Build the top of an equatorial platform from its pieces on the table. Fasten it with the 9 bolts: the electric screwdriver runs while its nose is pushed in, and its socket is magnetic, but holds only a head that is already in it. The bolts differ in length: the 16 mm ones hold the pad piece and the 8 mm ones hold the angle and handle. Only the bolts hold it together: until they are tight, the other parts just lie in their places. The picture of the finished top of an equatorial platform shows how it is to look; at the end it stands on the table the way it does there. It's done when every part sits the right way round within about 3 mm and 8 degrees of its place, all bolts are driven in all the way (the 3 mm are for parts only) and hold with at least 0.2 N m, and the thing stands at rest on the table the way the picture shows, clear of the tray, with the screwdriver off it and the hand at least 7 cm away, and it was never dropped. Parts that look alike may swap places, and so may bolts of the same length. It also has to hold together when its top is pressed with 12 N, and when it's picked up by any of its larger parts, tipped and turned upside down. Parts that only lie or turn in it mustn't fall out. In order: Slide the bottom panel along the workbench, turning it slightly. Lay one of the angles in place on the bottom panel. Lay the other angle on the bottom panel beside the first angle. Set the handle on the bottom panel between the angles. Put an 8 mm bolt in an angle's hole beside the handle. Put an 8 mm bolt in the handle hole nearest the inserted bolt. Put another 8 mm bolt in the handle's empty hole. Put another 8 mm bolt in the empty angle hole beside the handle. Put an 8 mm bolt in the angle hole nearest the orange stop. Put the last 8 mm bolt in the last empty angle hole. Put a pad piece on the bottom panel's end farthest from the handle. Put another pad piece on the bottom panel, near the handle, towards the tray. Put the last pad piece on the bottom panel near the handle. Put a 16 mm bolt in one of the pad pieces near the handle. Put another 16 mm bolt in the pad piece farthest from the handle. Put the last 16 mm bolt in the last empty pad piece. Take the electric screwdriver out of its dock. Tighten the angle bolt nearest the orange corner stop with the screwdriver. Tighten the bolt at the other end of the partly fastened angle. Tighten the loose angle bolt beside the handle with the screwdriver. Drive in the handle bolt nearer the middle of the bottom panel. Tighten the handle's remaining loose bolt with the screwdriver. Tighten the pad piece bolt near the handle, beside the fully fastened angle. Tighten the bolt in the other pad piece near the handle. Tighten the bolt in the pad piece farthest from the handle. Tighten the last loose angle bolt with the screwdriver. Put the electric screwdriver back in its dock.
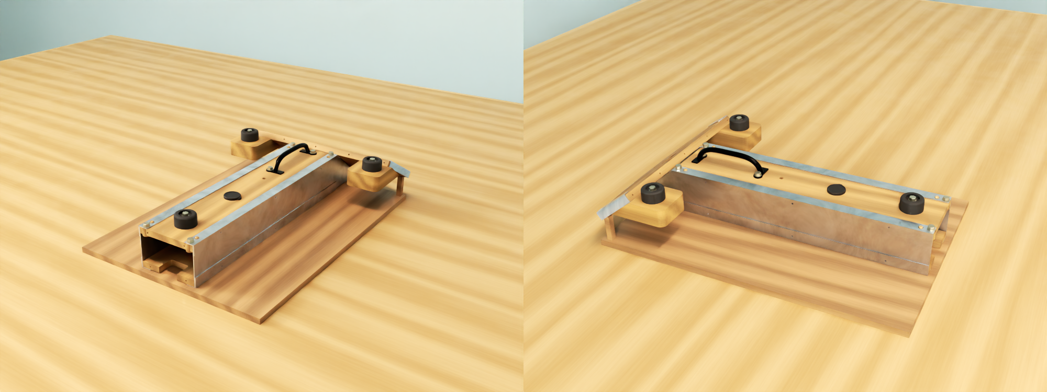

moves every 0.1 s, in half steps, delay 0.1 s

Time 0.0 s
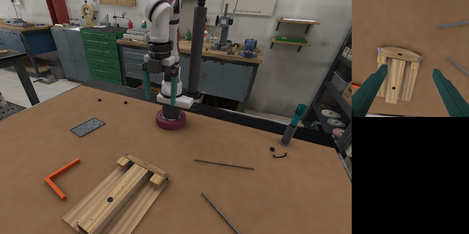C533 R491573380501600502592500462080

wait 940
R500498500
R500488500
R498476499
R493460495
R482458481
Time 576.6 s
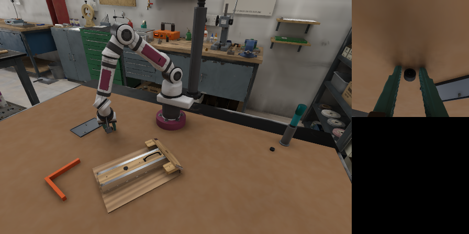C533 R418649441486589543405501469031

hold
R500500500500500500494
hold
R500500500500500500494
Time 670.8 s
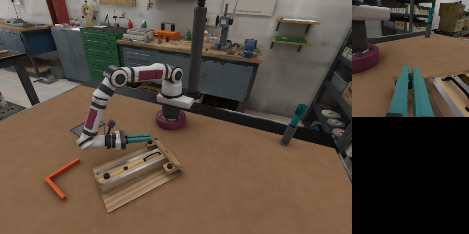C533 R478631404594512532532501405006

hold
hold
hold
hold
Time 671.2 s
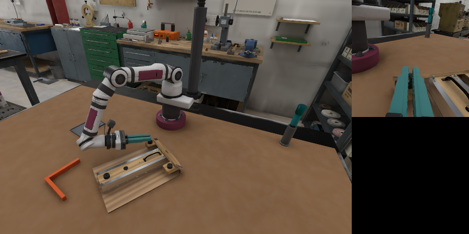C533 R478631404594512532532501405006

hold
hold
hold
hold
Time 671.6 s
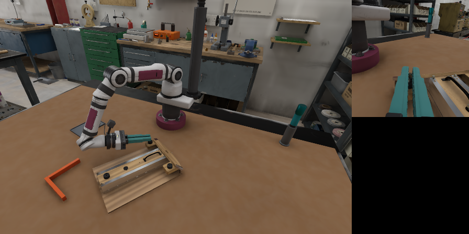C533 R478631404594512532532501405006

hold
R500500500
R500498500
hold
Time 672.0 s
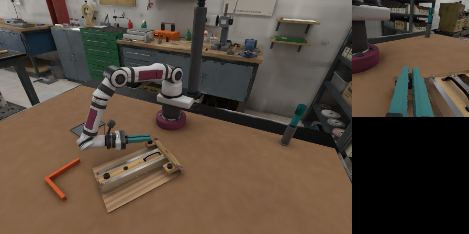C533 R478631404594512532532501405006

R502500501
R502504501
R500506500
hold
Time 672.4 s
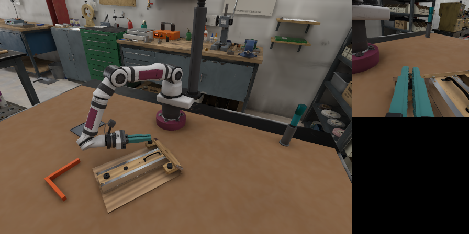C533 R478632404594513532532500405006

hold
hold
hold
hold
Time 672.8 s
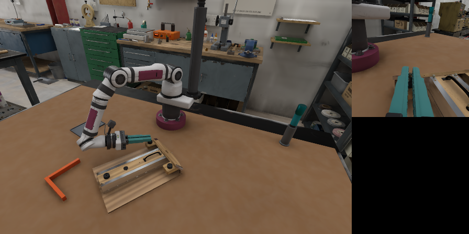C533 R478632404594513532532500405006

hold
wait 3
R502502501
R502506501
R502508501
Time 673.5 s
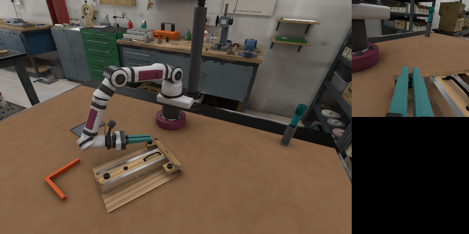C533 R478632404594513532532500405006

R500508500
hold
hold
hold
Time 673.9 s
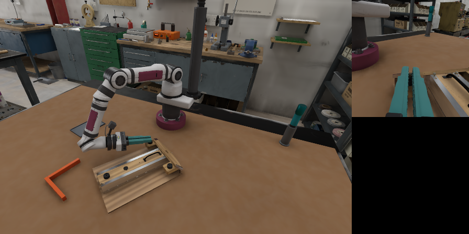C533 R479634404594513532532500405006

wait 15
R500502500500500500504
hold
R500500500
hold
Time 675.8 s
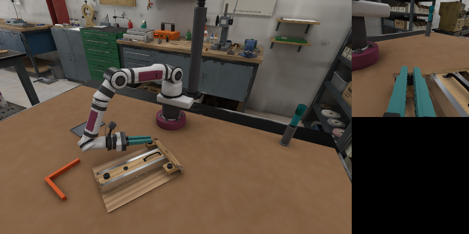C533 R478634404594513532532500405009

hold
hold
R498498499
R496490498
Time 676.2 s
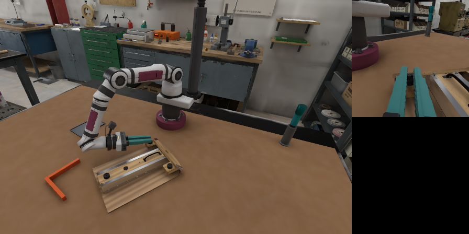C533 R478634404594513532532500405010

R492478499
R487460501503502503500
R474452504511502511500
R446462514525506523500
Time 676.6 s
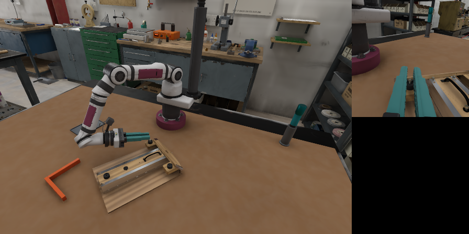C533 R476628404594514531531502405010

R422480521538510533500
R417492526546514541500
R426500527549516544500
R430500527548522546500
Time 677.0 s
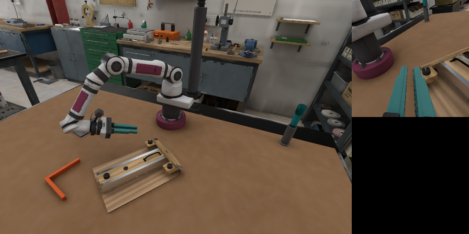C533 R461624408591529529519534408010

R433500526548526546500
R432502522546528545500
R431502519544530545500
R431502519542534544500
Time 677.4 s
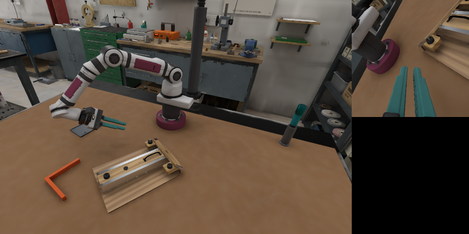C533 R448625413585546527491561421010

R431500519541538543500
R431502521539542542500
R431502521536544543500
R431502519534546543500
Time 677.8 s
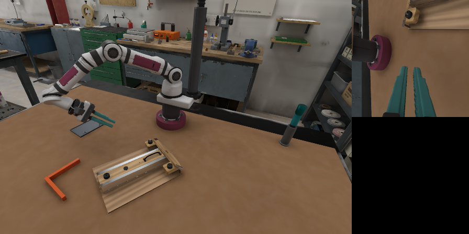C533 R431625418573565520449572453010

R433500520533548540500
R436500519531550539500
R436500519529552538500
R436500519525554539500
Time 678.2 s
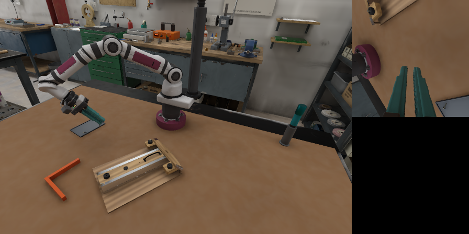C533 R418625423559580514420560492010

R438502518523554538500
R437504517522556535500
R437506517520558535500
R436506519516560535500
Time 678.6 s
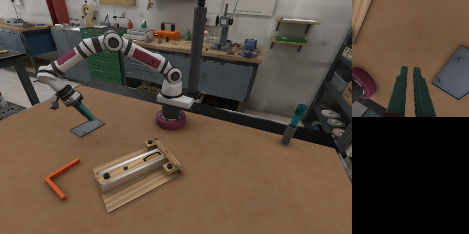C533 R405625427542590509414537535010

R438508519514560534500
R438514519512562533500
R441522516508562532500
R448534515506562533500
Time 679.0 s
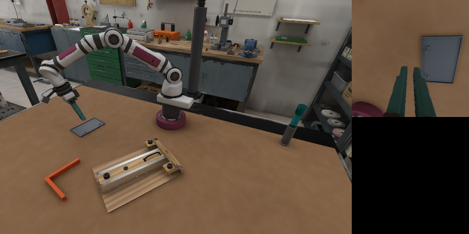C533 R393627432523597504432513572010

R458546513505560530500
R476564505502552527500
R489572500500542522500
R496566498499526513500
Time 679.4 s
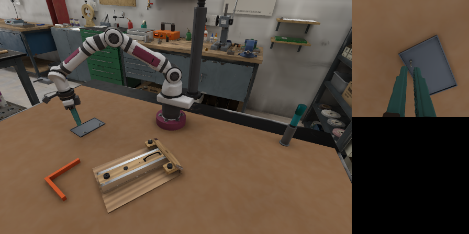C533 R387638434505600501463501593010

R500552500500512506500
R502536501
R502522501
hold
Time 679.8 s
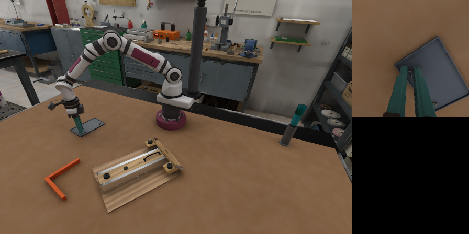C533 R387647434501600501472500596010

hold
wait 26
R500502500
R498504499500502500500
R498506499
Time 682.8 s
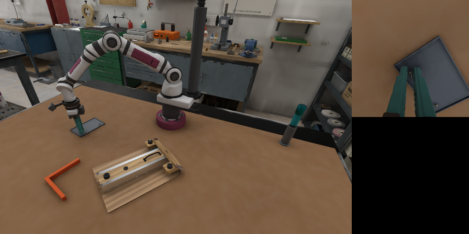C533 R387648434501600501471500596010

R500506500
R500506500
R499506502
hold
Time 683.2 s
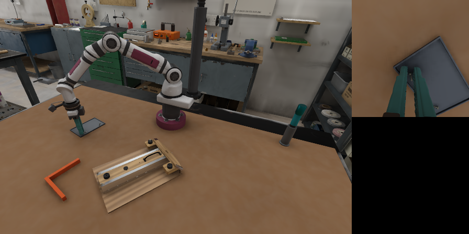C533 R387649434501600501472500596010

R500502500
R500500500500500500496
hold
R500500500
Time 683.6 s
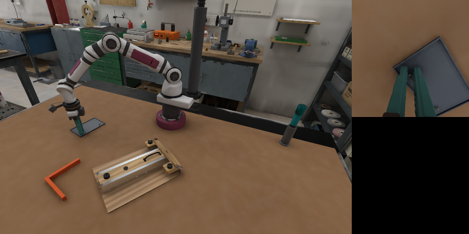C533 R387650434501600501472500596008

R500500500500500500497
hold
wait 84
R500498500
R500490500
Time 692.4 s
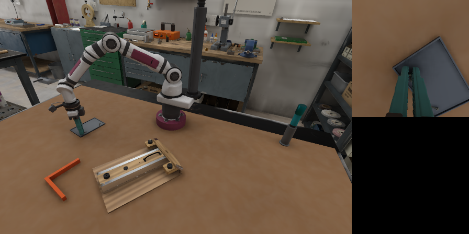C533 R386650434501600501472500596006

R500478500499500502500
R500458500497498503500
R503440497492494503500
R512420488482486506500
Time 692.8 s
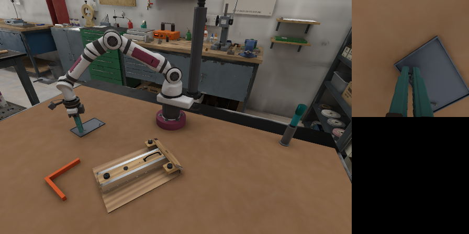C533 R386645434500600500472500596006

R522414473470478509500
R537432448462470512500
R549456430458466513500
R551474426460468513500
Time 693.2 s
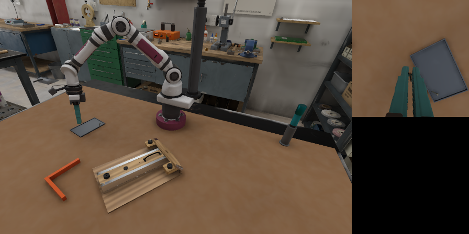C533 R391630428494598481458515589006

R549484430462472512500
R545490434465474511500
R544492436465474511500
R543492438468474510500
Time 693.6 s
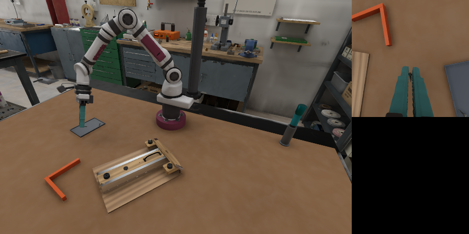C533 R399626415491590458441530575006

R543492440468476510500
R544492441468476510500
R545492439467474512500
R549492436464472513500
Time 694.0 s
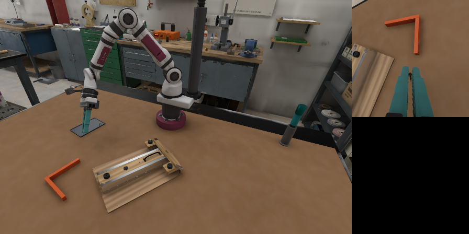C533 R409625400494576435425540553006

R553494431462470514500
R557494426457468515500
R563494422454466516500
R569492414452464517500
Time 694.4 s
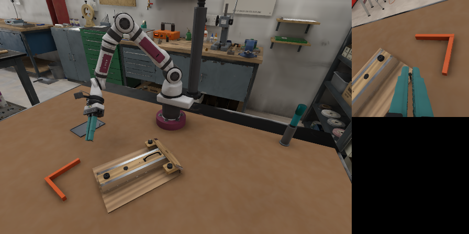C533 R418623388501559420414542529006

R572494411449462518500
R573498409449462518500
R566504415452466517500
R550514432465476511500
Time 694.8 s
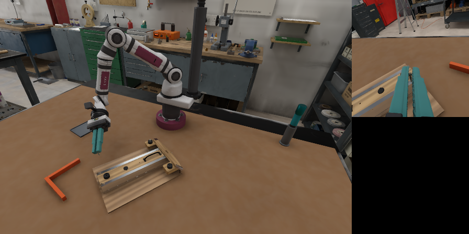C533 R431622370518531407406534493006

R535526454480486507500
R517532475
R506532490497498501500
R501526498
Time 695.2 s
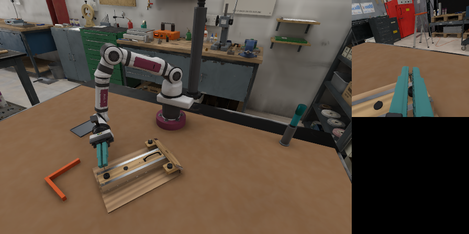C533 R441626356531513406407524472006

R503520499
R503514499
R503510499
hold
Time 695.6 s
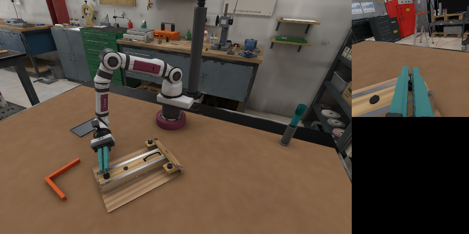C533 R441631356531513406407523472006

R500502500
hold
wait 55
R501502498
R501504498
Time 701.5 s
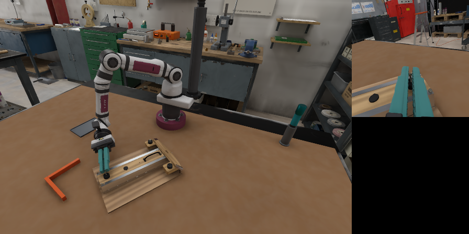C533 R441631356531513406407523472006

R500506500
hold
hold
hold
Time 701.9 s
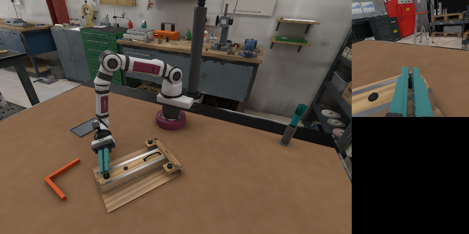C533 R441632356531513406407523472006

hold
hold
hold
hold
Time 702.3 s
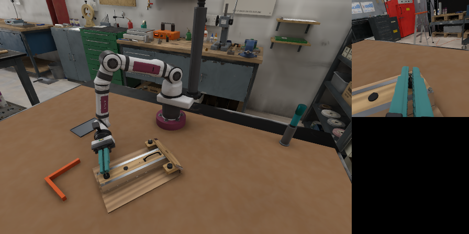C533 R441632356531513406407523472006

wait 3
R500502500
R500506500
R500506500
R500506500
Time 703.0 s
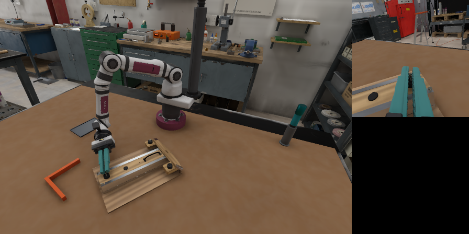C533 R441633356531513406407524472006

hold
hold
hold
hold
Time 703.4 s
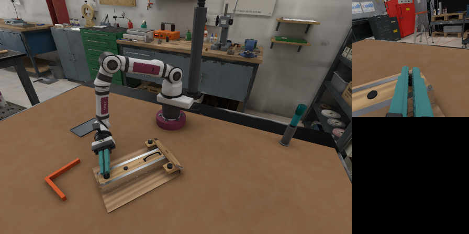C533 R441633356531513406407524472006

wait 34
R500500500500500500514
R500500500500500500504
hold
hold
hold
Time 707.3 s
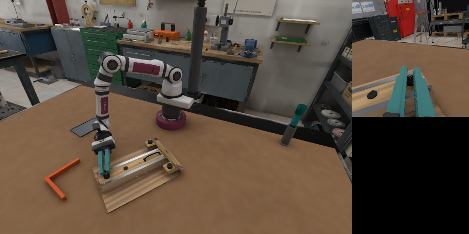C533 R441633356531513406407523472010

hold
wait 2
R499496502
R496488505
R494474510499498502500
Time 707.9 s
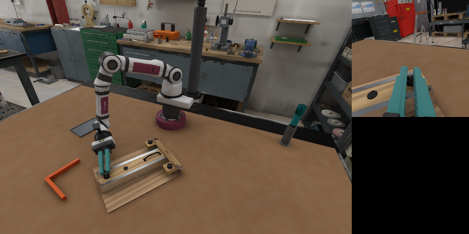C533 R441633356531513406407523472010

R489458515500496504500
R480456533501490518500
R470470561501480533500
R465482579500470548500
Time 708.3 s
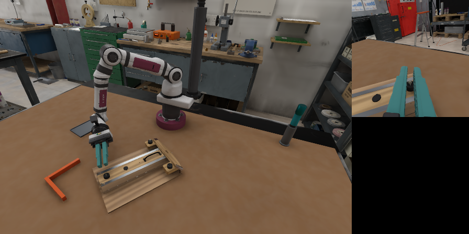C533 R439626360533515407407518469010

R465490583500464556500
R467494579499460558500
R468500577499458558500
R469502578499456558500
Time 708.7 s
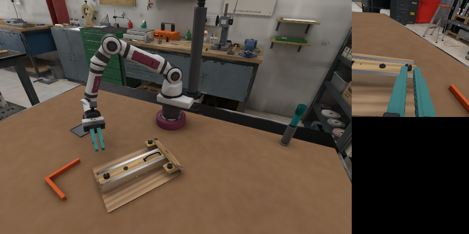C533 R432622376546530416416485449010

R472504577498454558500
R472504577498454556500
R470504576498452556500
R468504577497452553500
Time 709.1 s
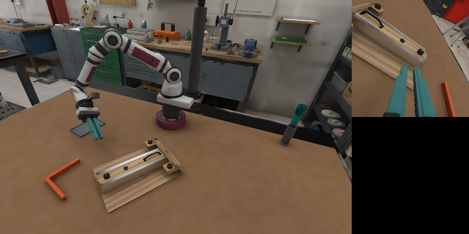C533 R426622391553549431448455428010

R465502579497450553500
R466502577498448551500
R468500576499446549500
R469502574500446548500
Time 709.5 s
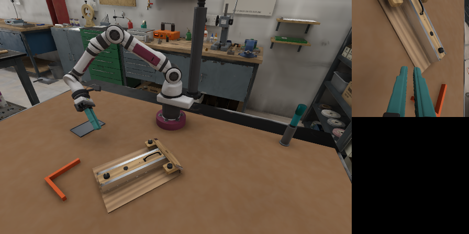C533 R419622407552567448495441419010

R469502574501444548500
R469502574502442546500
R469498574503442545500
R469500574504442543500
